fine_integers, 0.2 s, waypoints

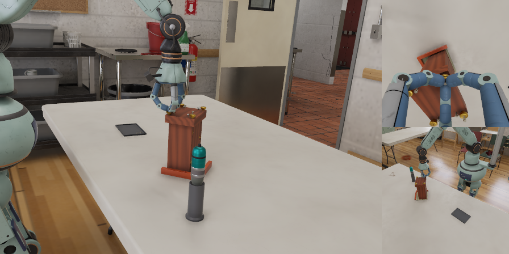R 461 -250 205, 0 0 -100, 22 98 0, 4, tips 0 -10 132, 9 5 132, -8 5 132. Base. Camera -50 -1214 494, 50 81 -29, 86 -51 6
46136,-24972,20523,-3447,-31219,-7,358,0,-1032,13233,854,507,13225,-779,472,13210,0,0,0

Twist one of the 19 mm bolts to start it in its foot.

46133,-24986,20423,-10144,-29794,-101,4,0,-860,13201,690,425,13118,-638,314,13170,-5,7,1
